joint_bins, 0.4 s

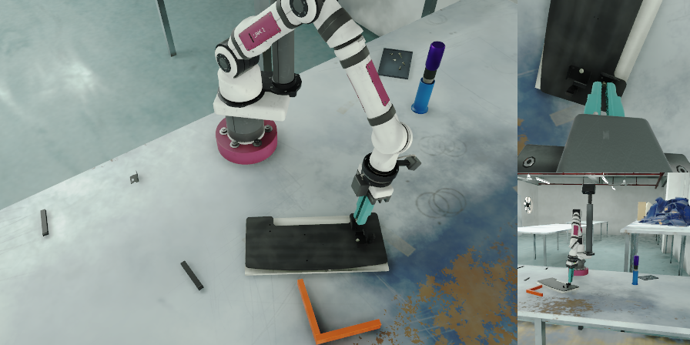R joints -57 41 100 -22 50 113, 240 322 56, 5 -11 -99, -89 -46 1, 6. Camera 812 264 857, -63 -18 -76, -21 98 -6

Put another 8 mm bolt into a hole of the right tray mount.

129 135 128 129 120 131 1
